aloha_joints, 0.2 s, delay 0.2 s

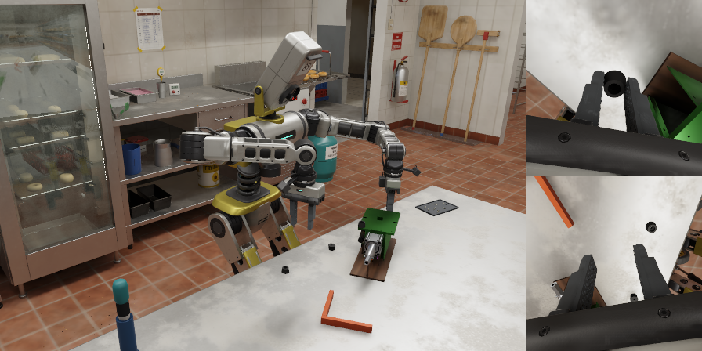R joints 130 62 -124 111 -73 86 -58, 399 -299 214, -1 0 -100, -99 -17 1, 40. L joints 73 48 -77 105 -100 94 -94, 434 206 95, 0 0 -100, 50 -87 0, 22. Torso joints 352. Base. Camera 1068 -1264 798, -60 72 -35, 77 64 -1
[1.282, 0.846, -1.338, 1.841, -1.751, 1.634, -1.648, 0.20, 2.270, 1.088, -2.167, 1.929, -1.267, 1.507, -1.008, 0.37, 0.352, 0.000, 0.000, 0.000]

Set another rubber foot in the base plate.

[1.406, 0.569, -1.313, 1.628, -1.699, 1.747, -1.585, 0.00, 2.270, 1.088, -2.167, 1.930, -1.269, 1.507, -1.007, 0.37, 0.351, 0.000, 0.000, 0.000]
